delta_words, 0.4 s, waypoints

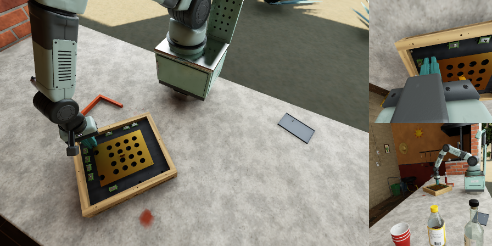R -303 573 270, -2 100 2, 89 1 45, 6. Camera 644, 5 84 54, 100 -6 0

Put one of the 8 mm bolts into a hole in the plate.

R down 3 close 6
